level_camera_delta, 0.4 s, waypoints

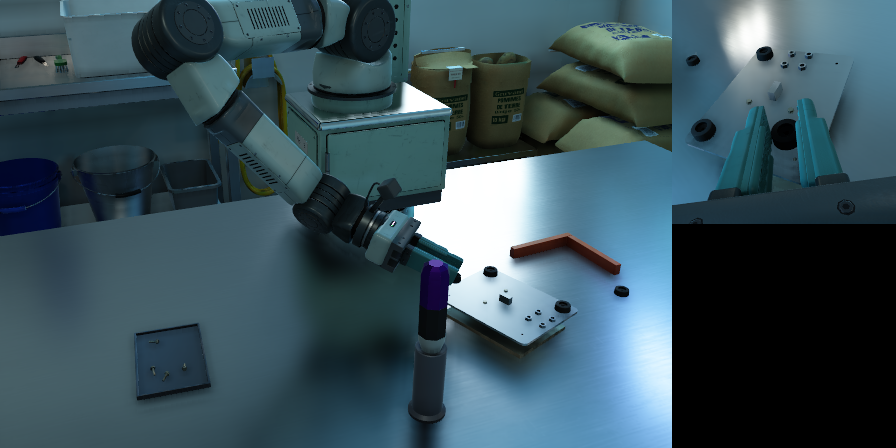R 170 523 900, 87 33 -36, -38 0 -92, 22. Camera 1364, 0 44 90, 100 1 0

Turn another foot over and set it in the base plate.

R495521500500500500478
